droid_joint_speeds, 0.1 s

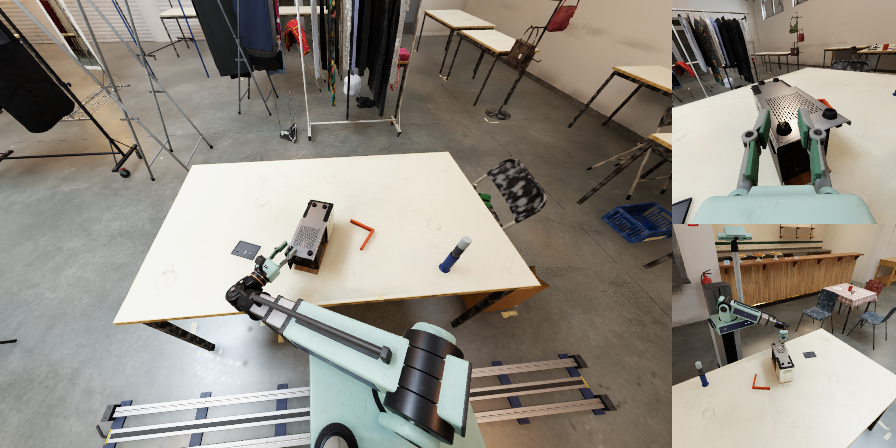R joints -58 67 57 54 -87 -98 -64, 500 301 941, 77 -64 0, -64 -76 -6, 35. Torso joints 674. Base. Camera 30 163 1658, 62 -5 -78, -9 -100 0

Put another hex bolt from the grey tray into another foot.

[-0.03, 0.07, -0.005, -0.005, 0.00, -0.03, -0.07, 0.62, 0.000, 0.000, 0.000, 0.00]
